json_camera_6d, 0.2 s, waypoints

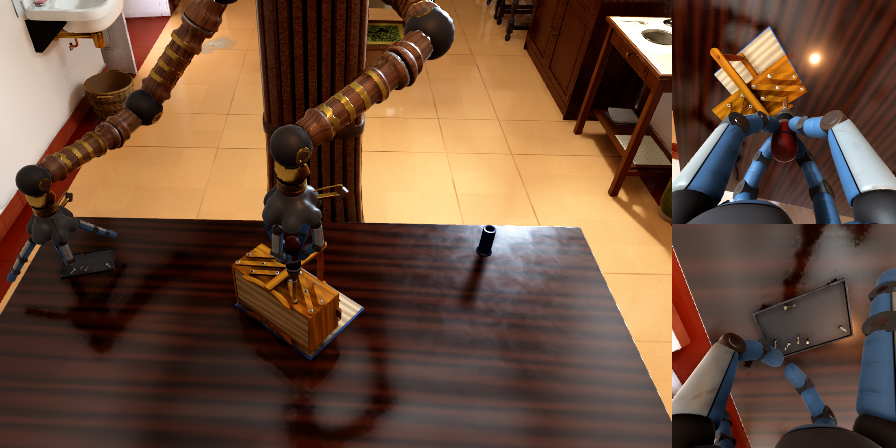R -778 101 1632, -2 75 66, 64 52 -57, 10, tips 0 -15 162, 143 0 160, 0 15 163, -146 0 158. L -96 58 1270, -4 73 68, 88 35 -33, 28, tips 0 23 177, 22 0 177, 1 -24 178, -23 0 178. Base. Camera 1982, 2 -75 -66
{"right": {"position": [-0.778, 0.101, 1.632], "rotation": [0.770, -0.411, 0.488, 0.637, 0.518, -0.570], "gripper": 0.010, "thumb": [0.000, -0.015, 0.162], "index": [0.143, 0.000, 0.160], "middle": [0.000, 0.015, 0.163], "ring": [-0.146, 0.000, 0.158]}, "left": {"position": [-0.096, 0.058, 1.270], "rotation": [0.479, -0.587, 0.653, 0.877, 0.352, -0.328], "gripper": 0.028, "thumb": [0.000, 0.023, 0.177], "index": [0.022, 0.000, 0.177], "middle": [0.001, -0.024, 0.178], "ring": [-0.023, 0.000, 0.178]}, "base": [0.000, 0.000, 0.000]}

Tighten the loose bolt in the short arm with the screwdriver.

{"right": {"position": [-0.778, 0.101, 1.632], "rotation": [0.770, -0.411, 0.488, 0.637, 0.518, -0.570], "gripper": 0.010, "thumb": [0.000, -0.015, 0.163], "index": [0.147, 0.000, 0.157], "middle": [0.000, 0.015, 0.163], "ring": [-0.146, 0.000, 0.158]}, "left": {"position": [-0.097, 0.059, 1.271], "rotation": [0.479, -0.586, 0.653, 0.877, 0.352, -0.328], "gripper": 0.013, "thumb": [-0.001, -0.006, 0.158], "index": [-0.013, 0.001, 0.153], "middle": [-0.002, 0.017, 0.149], "ring": [0.016, 0.001, 0.150]}, "base": [0.000, 0.000, 0.000]}
